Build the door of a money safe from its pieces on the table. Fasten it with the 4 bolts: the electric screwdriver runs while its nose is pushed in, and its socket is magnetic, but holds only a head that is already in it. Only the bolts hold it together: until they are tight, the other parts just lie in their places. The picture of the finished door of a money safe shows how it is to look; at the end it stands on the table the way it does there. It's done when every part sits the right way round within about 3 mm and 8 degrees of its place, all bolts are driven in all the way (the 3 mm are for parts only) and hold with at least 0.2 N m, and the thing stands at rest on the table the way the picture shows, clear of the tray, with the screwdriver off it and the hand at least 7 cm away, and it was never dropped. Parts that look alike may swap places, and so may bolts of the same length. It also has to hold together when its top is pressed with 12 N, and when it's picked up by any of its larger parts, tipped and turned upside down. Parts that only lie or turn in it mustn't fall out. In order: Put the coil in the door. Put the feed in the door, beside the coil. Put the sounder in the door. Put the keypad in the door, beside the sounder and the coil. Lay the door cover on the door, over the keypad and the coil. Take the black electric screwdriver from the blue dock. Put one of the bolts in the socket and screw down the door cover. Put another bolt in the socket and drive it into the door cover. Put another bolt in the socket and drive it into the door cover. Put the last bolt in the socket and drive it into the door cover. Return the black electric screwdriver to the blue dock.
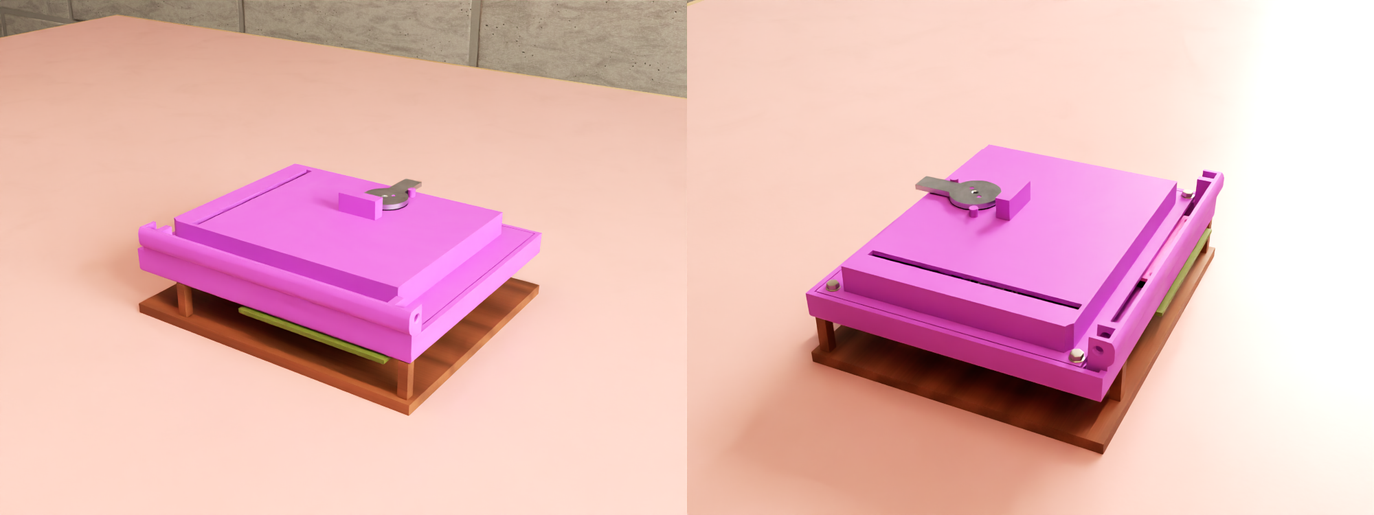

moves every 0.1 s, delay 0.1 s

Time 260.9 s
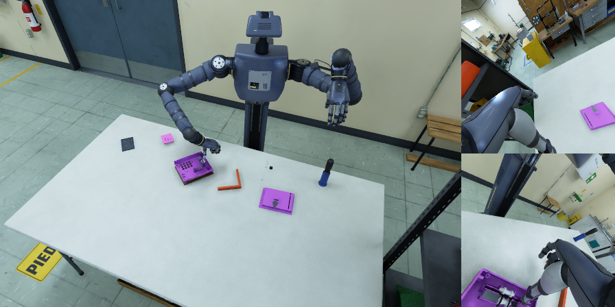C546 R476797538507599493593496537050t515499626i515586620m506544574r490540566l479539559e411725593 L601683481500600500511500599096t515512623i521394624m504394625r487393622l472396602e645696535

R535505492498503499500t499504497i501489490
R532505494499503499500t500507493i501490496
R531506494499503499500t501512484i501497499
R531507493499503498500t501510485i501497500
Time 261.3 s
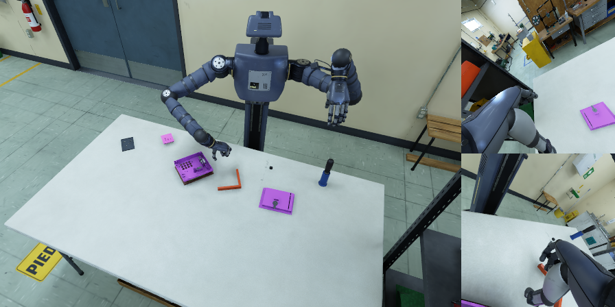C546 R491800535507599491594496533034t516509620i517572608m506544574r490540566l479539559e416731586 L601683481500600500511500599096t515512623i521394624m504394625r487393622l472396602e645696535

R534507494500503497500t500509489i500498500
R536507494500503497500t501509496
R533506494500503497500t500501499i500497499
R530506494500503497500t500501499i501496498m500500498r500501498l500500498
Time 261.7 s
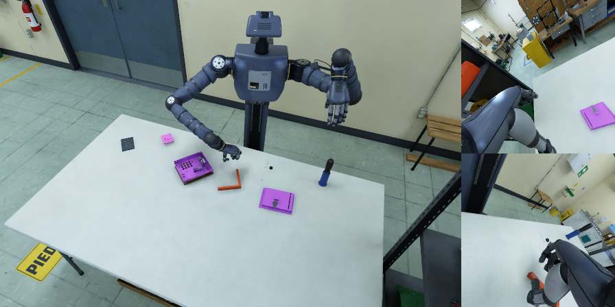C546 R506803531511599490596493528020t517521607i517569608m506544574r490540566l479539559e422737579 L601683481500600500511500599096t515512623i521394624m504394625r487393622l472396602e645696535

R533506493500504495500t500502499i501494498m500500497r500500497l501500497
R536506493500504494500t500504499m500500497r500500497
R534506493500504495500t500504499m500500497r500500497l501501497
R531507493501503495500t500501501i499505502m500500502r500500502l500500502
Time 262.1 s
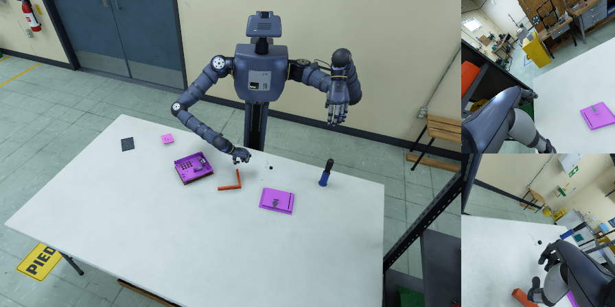C546 R521806528517598490596486523015t517524606i518564606m506544571r490540563l479539556e430743574 L601683481500600500511500599096t515512623i521394624m504394625r487393622l472396602e645696535

R533507492501503494500i499506502m500500502r500500502l499500503
R536507492501504493500m500500504l500500504
R534506494500504493500m500500502r500500502l500500502e521513492
R530506495500503493500
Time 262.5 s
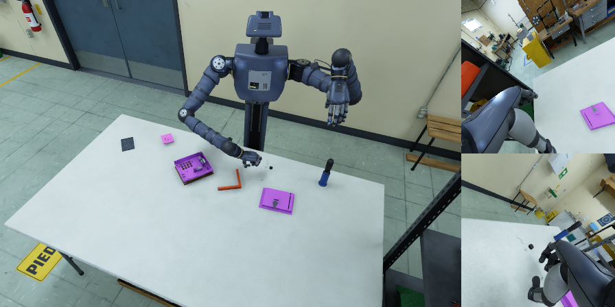C546 R537809524526596490595475517017t517524607i517569608m506544574r490540565l479539560e441751568 L601683481500600500511500599096t515512623i521394624m504394625r487393622l472396602e645696535

R529508494500503493500
R526512494501503494500
R516515497501502496500
R507514499
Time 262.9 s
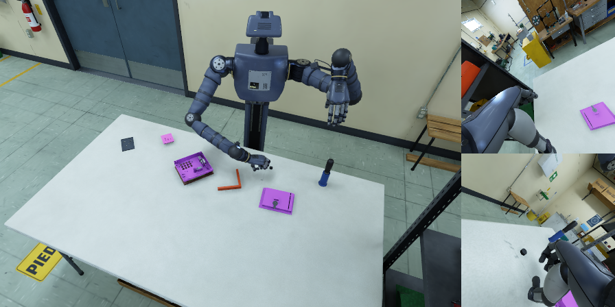C546 R548813522534594491594468513017t517524607i517569608m506544574r490540566l479539560e448756567 L601683481500600500511500599096t515512623i521394624m504394625r487393622l472396602e645696535

R502508500
hold
R499500501
hold
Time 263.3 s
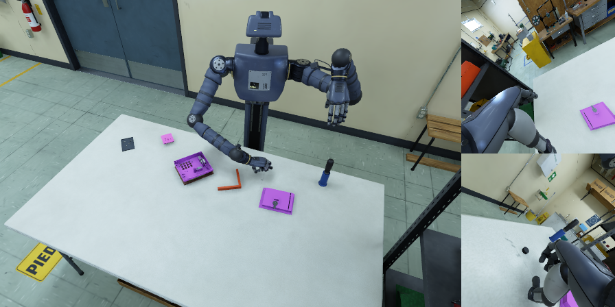C546 R549816522534593490593467513017t517524607i517569608m506544574r490540566l479539560e451758568 L601683481500600500511500599096t515512623i521394624m504394625r487393622l472396602e645696535

hold
hold
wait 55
R501494500
R501485500500499500500
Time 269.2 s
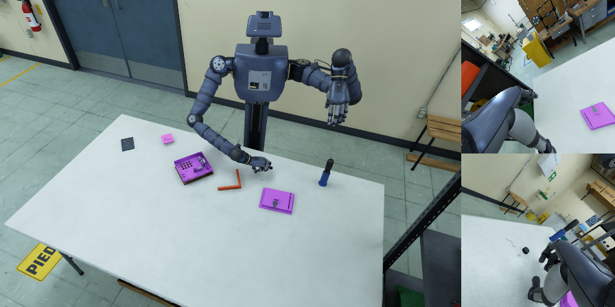C546 R549815522534593490593467513017t517524607i517569608m506544574r490540566l479539560e450758568 L601683481500600500511500599096t515512623i521394624m504394625r487393622l472396602e645696535

R504483501500494502500
R508486503500487505500
R512491504500481506500
R513495504500479507500
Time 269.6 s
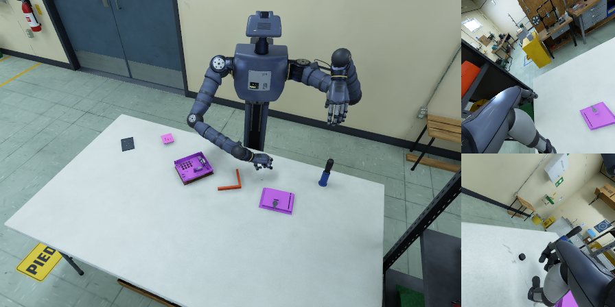C546 R551810523531595495592471526017t517524607i517569608m506544574r490540566l479539560e452754563 L601683482500600500511500599096t515512623i521394624m504394625r487393622l472396602e645696535

R512497504500479507500
R511497504500481507500
R512498504499481507500
R513498506498479507500
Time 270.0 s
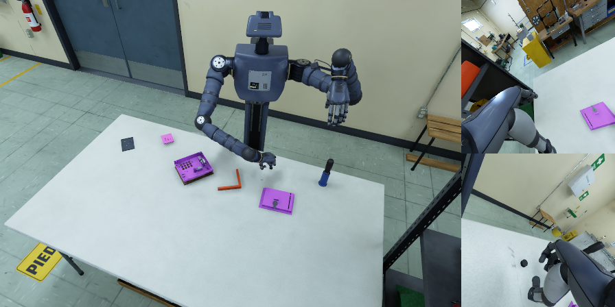C546 R556808525522598503583480552017t517524607i517569608m506544574r490540566l479539560e463750554 L601683481500600500511500599096t515512623i521394624m504394625r487393622l472396602e645696535

R514498506498479507500
R512498506498480506500
R512497505497480506500
R513497505496479506500
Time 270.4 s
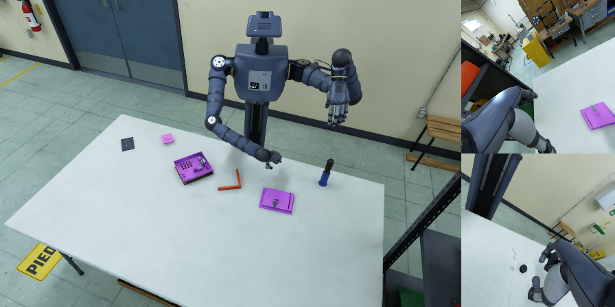C546 R562808528510599504561491579017t517524607i517569608m506544574r490540566l479539560e481744546 L601683481500600500511500599096t515512623i521394624m504394625r487393622l472396602e645696535

R513499506496480506500
R512501506496481506500
R508506504497486504500
R504512502498493502500
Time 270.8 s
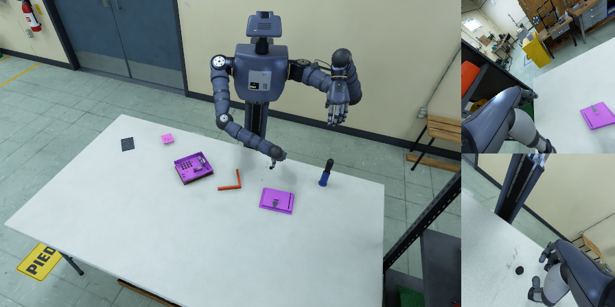C546 R566808530502600501539499592017t517524607i517569608m506544574r490540566l479539560e493741544 L601683481500600500511500599096t515512623i521394624m504394625r487393622l472396602e645696535

R501513501499497501500
hold
hold
hold
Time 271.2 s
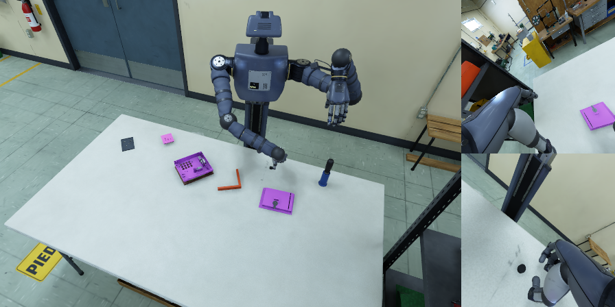C546 R567812530500600499535501594017t517524607i517569608m506544574r490540566l479539560e498741545 L601683481500600500511500599096t515512623i521394624m504394625r487393622l472396602e645696535

hold
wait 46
R499502501500501500500
R496507501500504500500
R493511502501506500500
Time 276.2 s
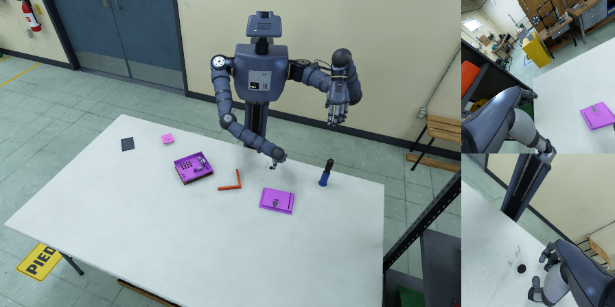C546 R566813530500600499538501593017t517524607i517569608m506544574r490540566l479539560e497742545 L601683481500600500511500599096t515512623i521394624m504394625r487393622l472396602e645696535

R490514503501506500500
R490515503500506499500
R494513502
R498511501500502500500
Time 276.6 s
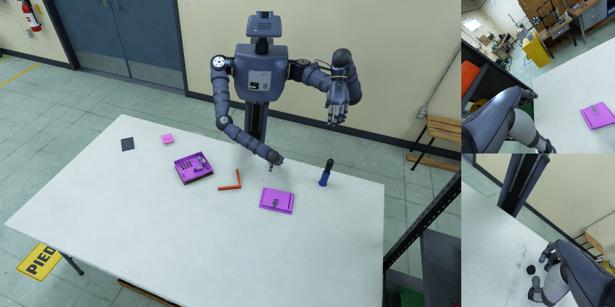C546 R562819531501600500545500589017t517524607i517569608m506544574r490540566l479539560e492745546 L601683481500600500511500599096t515512623i521394624m504394625r487393622l472396602e645696535

R500510501
R500508500
hold
hold
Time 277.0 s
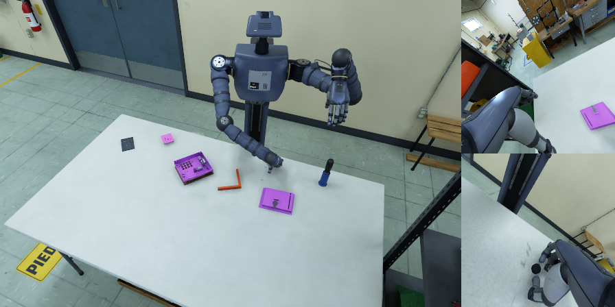C546 R562822531500600500545500589017t517524607i517569608m506544574r490540566l479539560e493747547 L601683481500600500511500599096t515512623i521394624m504394625r487393622l472396602e645696535

Rt501503500i500498500
Rt501505500i501495500
hold
Ri500495500
Rt500502500i500495500
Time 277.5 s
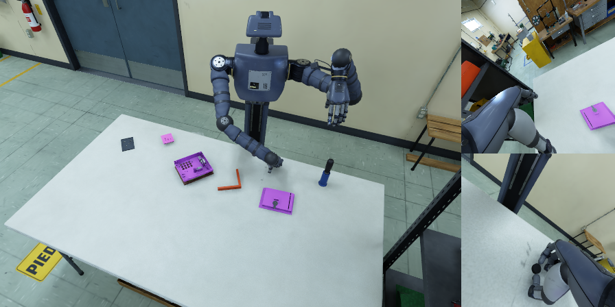C546 R562822531500600500545500589010t517529607i518565608m506544574r490540566l479539560e493747547 L601683481500600500511500599096t515512623i521394624m504394625r487393622l472396602e645696535

Ri500495500
Rt500502500i501495500
Rt500499499i500499499
Rt500502498i500498498m500500499r500500499l500500499
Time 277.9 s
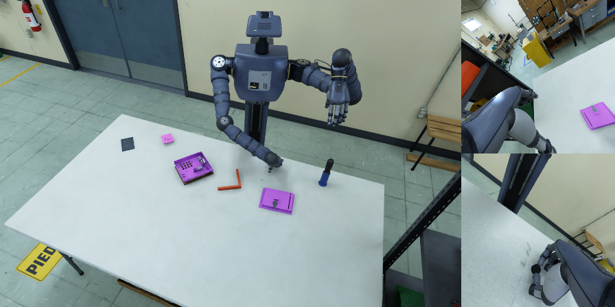C546 R562822531500600500545500589007t517530607i518561608m506544574r490540566l479539560e493747547 L601683481500600500511500599096t515512623i521394624m504394625r487393622l472396602e645696535

Rt501504497i501496497m500500497r500500497l500500497
Rt501506498i501495498l501500497
Rt501503499m500500497r500500497
Rt500504498m500500497r500500497l501500497
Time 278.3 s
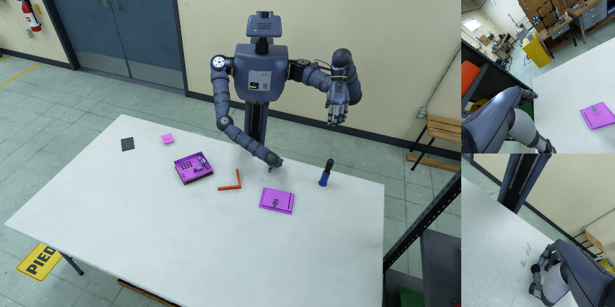C546 R562822531500600500545500589006t518531606i518561607m506544572r490540564l479539557e493747547 L601683481500600500511500599096t515512623i521394624m504394625r487393622l472396602e645696535

Rm500500497
Rm500500497r500500497l500500498
Rm500500497r500501497l500500498
Ri501494497m500500497l500500498
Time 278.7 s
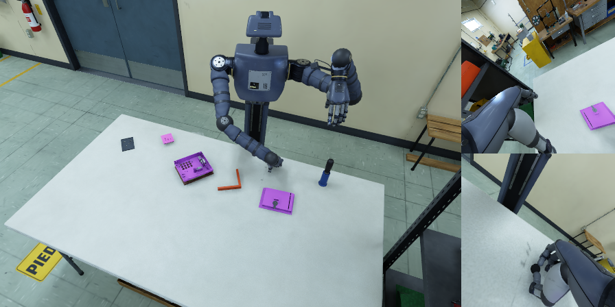C546 R562822531500600500545500589005t518532606i518561608m507544568r490540560l479539554e493747547 L601683481500600500511500599096t515512623i521394624m504394625r487393622l472396602e645696535

Rt500503498m500500497r500501498l500501498
Rm500500497r500501498
Rm500501498l500501499
Rr499501499l500501499
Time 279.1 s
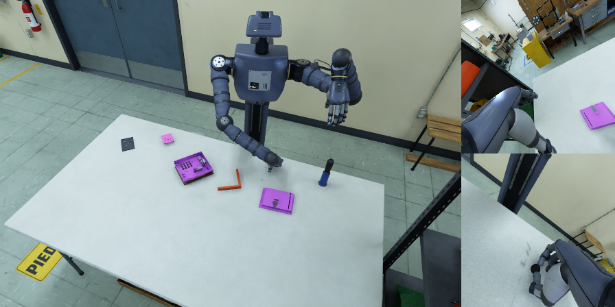C546 R562822531500600500545500589005t518532606i518561608m507544564r490541557l479540552e493747547 L601683481500600500511500599096t515512623i521394624m504394625r487393622l472396602e645696535

Rm500501499r499501499
Rl500501499
Rr500501499
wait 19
Rt499503498
hold
hold
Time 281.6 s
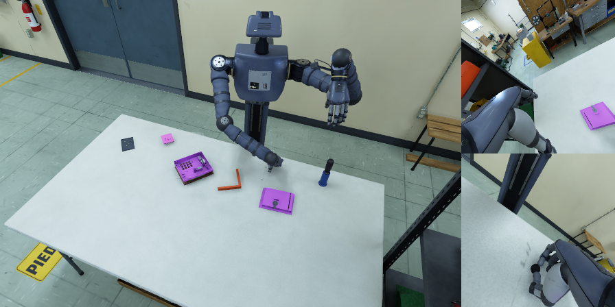C546 R562822531500600500545500589006t518532606i518561608m507545563r490543556l478542551e493747547 L601683481500600500511500599096t515512623i521394624m504394625r487393622l472396602e645696535

hold
hold
hold
hold
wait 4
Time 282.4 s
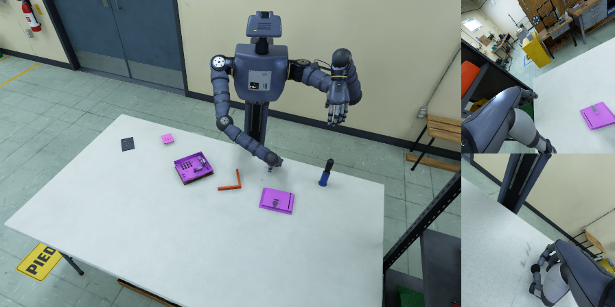C546 R562822531500600500545500589006t518532606i518561608m507545563r490543556l478542551e493747547 L601683481500600500511500599096t515512623i521394624m504394625r487393622l472396602e645696535

hold
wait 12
R500494501
R499486501500501500500
R490484498500505500500
